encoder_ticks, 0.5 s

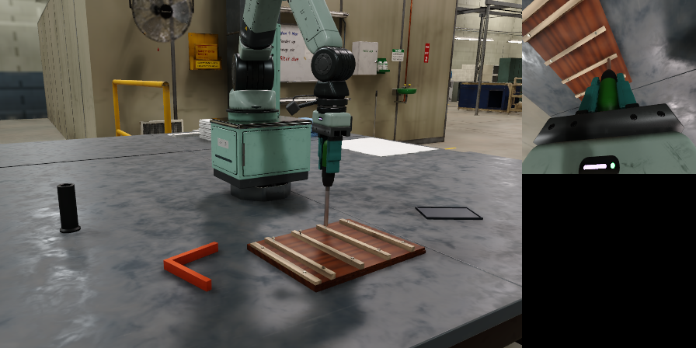R joints 19 35 19 119 -22 30 -62, 415 -58 173, -1 0 -100, -98 21 1, 29. Camera 1164 -663 371, -85 48 -22, 50 87 0
2265,2445,2262,3398,1800,2390,1339,29

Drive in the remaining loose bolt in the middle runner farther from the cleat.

2266,2450,2260,3400,1798,2383,1339,0
